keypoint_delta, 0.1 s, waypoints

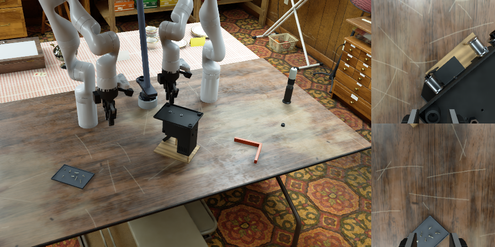R -246 930 1313, 0 100 0, 41 0 -91, 35. L -20 977 1553, 0 100 0, 41 0 -91, 30. Camera 1211, 3 58 81, 100 -5 0

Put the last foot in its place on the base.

L559488514502500497497500505
